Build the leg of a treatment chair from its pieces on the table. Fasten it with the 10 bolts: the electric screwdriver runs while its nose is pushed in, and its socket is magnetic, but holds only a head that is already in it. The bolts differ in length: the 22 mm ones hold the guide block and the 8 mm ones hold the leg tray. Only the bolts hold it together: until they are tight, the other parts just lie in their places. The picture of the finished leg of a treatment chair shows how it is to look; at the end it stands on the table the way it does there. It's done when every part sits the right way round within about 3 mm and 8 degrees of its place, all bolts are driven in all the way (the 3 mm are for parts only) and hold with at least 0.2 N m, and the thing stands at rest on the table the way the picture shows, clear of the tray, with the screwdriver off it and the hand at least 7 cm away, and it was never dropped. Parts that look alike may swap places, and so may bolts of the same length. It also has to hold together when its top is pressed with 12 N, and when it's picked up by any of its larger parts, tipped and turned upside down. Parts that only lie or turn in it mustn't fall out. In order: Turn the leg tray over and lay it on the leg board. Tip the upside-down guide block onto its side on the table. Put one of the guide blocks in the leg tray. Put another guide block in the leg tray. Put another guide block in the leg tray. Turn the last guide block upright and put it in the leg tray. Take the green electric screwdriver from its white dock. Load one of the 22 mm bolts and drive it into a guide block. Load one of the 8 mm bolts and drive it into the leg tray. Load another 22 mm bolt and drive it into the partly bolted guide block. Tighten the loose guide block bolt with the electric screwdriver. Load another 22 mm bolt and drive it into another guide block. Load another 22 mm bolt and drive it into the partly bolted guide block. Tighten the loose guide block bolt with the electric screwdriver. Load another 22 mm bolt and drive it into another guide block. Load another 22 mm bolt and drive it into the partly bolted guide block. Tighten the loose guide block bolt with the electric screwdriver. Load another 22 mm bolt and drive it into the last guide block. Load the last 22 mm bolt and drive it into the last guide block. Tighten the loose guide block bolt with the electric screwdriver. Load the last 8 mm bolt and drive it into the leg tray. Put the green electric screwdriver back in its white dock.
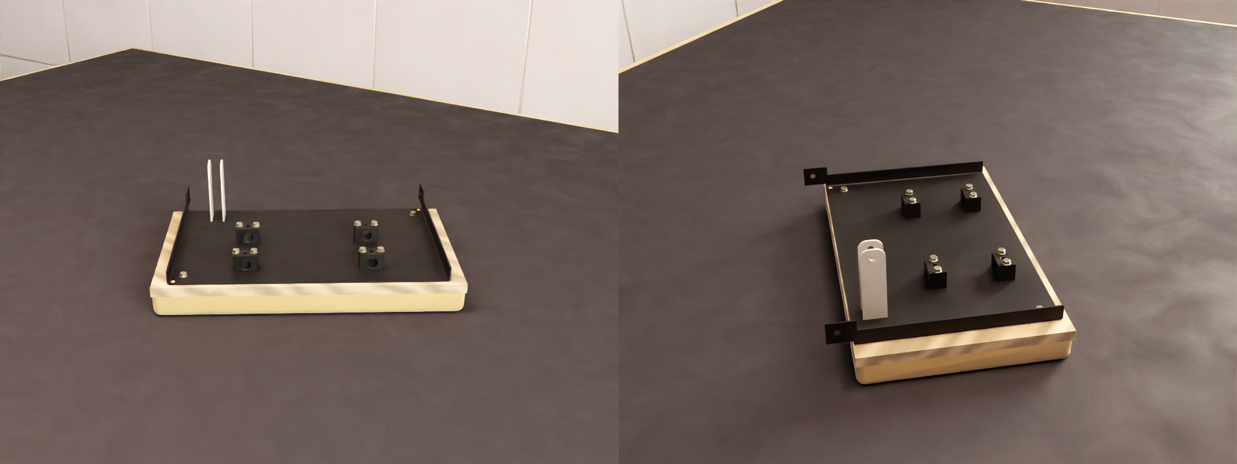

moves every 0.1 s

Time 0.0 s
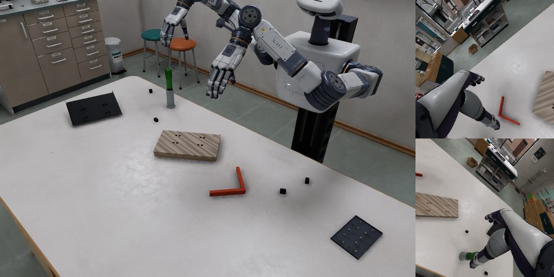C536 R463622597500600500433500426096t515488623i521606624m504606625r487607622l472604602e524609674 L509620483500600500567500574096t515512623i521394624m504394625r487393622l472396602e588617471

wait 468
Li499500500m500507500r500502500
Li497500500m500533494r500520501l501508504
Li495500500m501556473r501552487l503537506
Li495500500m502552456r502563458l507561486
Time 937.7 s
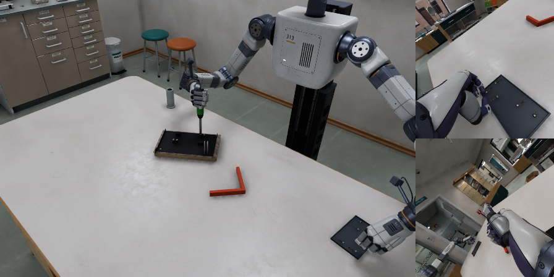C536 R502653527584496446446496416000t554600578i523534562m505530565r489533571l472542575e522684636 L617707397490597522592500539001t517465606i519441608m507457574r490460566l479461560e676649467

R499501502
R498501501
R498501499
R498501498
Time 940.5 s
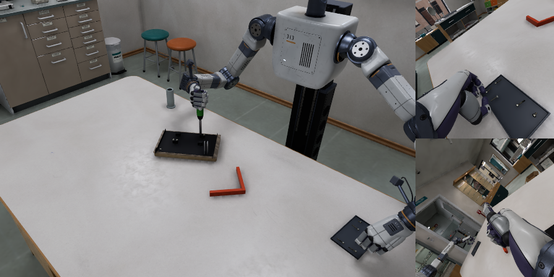C536 R502654528584495446446496416000t554600578i523534561m505529564r489532570l472542575e523684636 L617707397490597522592500539001t517465606i519441608m507457574r490460566l479461560e676649467

hold
Rr500501497l500500499
Rm500503495
hold
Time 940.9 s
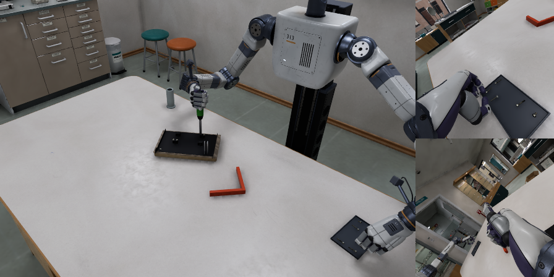C536 R502654528584495446446496416000t554600578i523534562m505529565r489532570l472542575e523684636 L617707397490597522592500539001t517465606i519441608m507457574r490460566l479461560e676649467

R500505499
R499506499
R499506500499500498500
R499506500
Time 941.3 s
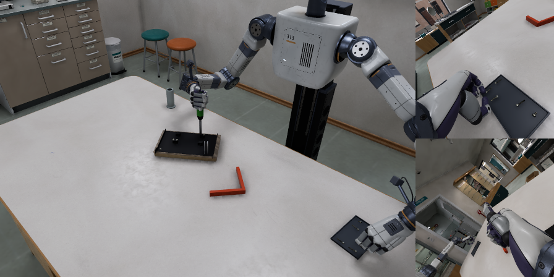C536 R502655528584495446446495416000t554600578i523534562m506529565r489532570l472542575e523684635 L617706397490597522592501539001t517465606i519441608m507457574r490460566l479461560e676649467

hold
hold
hold
hold
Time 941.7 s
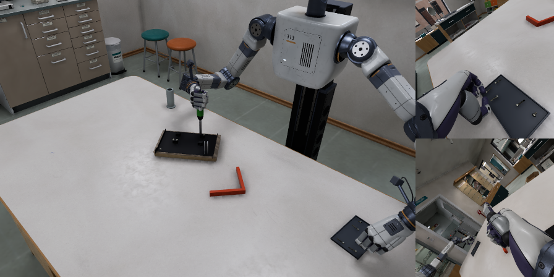C536 R502655528584496446446495416000t554600578i523534562m506529565r489532570l472542575e523685635 L617707397490597522592501539001t517465606i519441608m507457574r490460566l479461560e676649467

hold
hold
hold
hold
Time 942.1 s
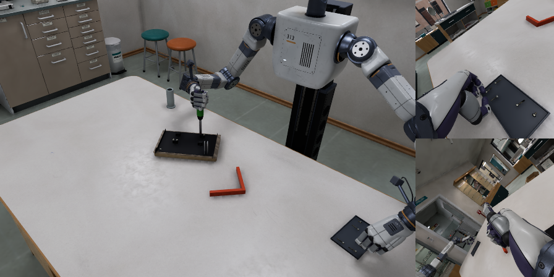C536 R502655528584496446446495416000t554600578i523534562m506529565r489532570l472542575e523685635 L617707397490597522592501539001t517465606i519441608m507457574r490460566l479461560e676649467

hold
hold
hold
R499504499
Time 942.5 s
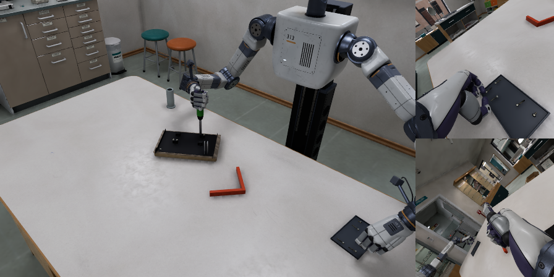C536 R502655528584496446446495416000t554600578i523534562m506529565r489532570l472542575e523685635 L617706397490597522592501539001t517465606i519441608m507457574r490460566l479461560e676649467

hold
hold
hold
hold
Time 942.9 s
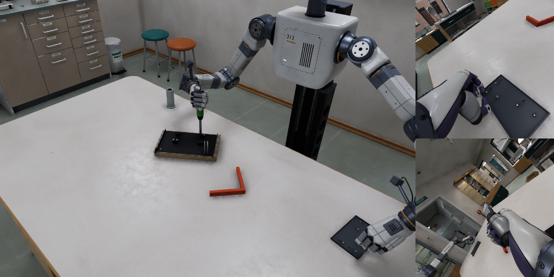C536 R502655528584495446446495416000t554600578i523534562m506529565r489532570l472542575e523685635 L617706397490597522592500539001t517465606i519441608m507457574r490460566l479461560e676649467

hold
hold
hold
hold
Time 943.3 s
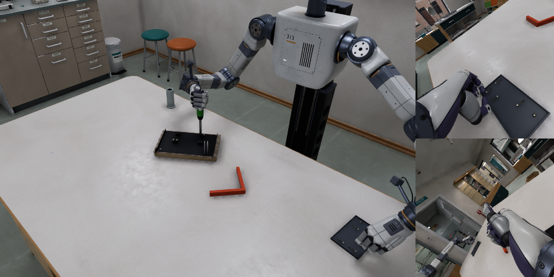C536 R502655528584495446446495416000t554600578i523534562m506529565r489532570l472542575e523685635 L617706397490597522592500539001t517465606i519441608m507457574r490460566l479461560e676649467

hold
hold
R499503500
R499499500500500498500
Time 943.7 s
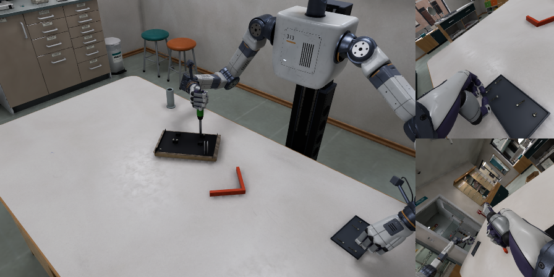C536 R502655528584495446446495416000t554600578i523534562m506529565r489532570l472542575e523685635 L617707397490597522592500539001t517465606i519441608m507457574r490460566l479461560e676649467

R499495500500500499500
R499496500
R500498500500500499500
hold
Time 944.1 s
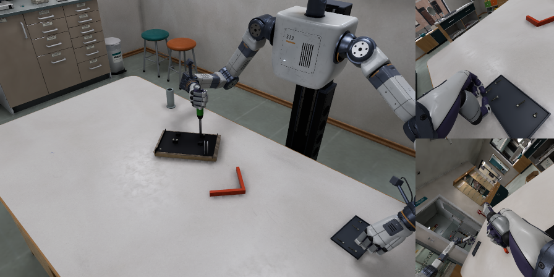C536 R502653528584495446446496416000t554600578i523534562m505529565r489532570l472542575e523684636 L617707397490597522592500539001t517465606i519441608m507457574r490460566l479461560e676649467

hold
hold
hold
hold
